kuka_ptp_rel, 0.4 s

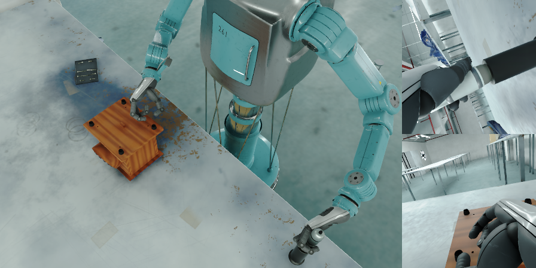R joints 13 26 -36 122 13 -48 81, 454 -32 189, 20 80 -57, 97 -22 4, 15, tips 17 25 107, 17 68 108, 6 43 75. L joints -30 38 33 98 99 -18 -126, 388 598 139, 64 63 -43, -72 70 -5, 0, tips 59 -98 78, 22 -65 97, 5 -62 94. Torso joints 346. Base. Camera 802 579 1042, -40 -44 -80, -74 67 1

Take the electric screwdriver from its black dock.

R: GRIP(15.4)
L: PTP_REL {A1 0.13, A2 0.55, A3 -0.40, A4 -0.10, A5 -0.19, A6 0.01, A7 0.68}
L: SET_thumb({thumb_x 4.4, thumb_y 2.0, thumb_z 0.9})
L: SET_index({index_x -0.1, index_y 1.4, index_z -0.3})
L: SET_middle({middle_x -0.4, middle_y 3.1, middle_z -4.6})
